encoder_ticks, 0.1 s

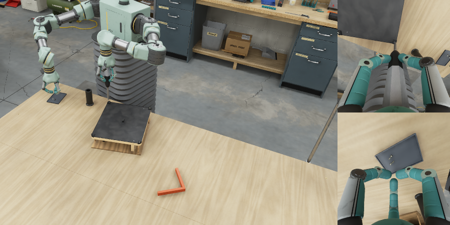R joints 79 26 -101 87 -123 87 69, 519 -115 59, -2 4 -100, -86 51 4, 11, tips 0 -14 133, 12 6 133, -11 7 133. L joints 94 51 -87 129 -124 116 19, 385 224 250, 0 3 -100, 94 -35 0, 22, tips 0 20 145, 12 -8 146, -19 -12 146. Torso joints 386. Base. Camera 1358 1321 1162, -65 -45 -61, -61 79 8
2944,2343,904,3042,647,3032,2832,11,0,-14,133,12,6,133,-11,7,133,3116,2629,1060,3516,638,3370,2265,22,0,20,145,12,-8,146,-19,-12,146,386,0,0,2048

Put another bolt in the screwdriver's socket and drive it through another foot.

2914,2344,931,3014,602,3057,3058,11,0,-13,133,11,6,133,-11,7,133,3117,2629,1061,3517,639,3371,2265,7,-1,6,139,-11,0,131,7,3,129,386,0,0,2048
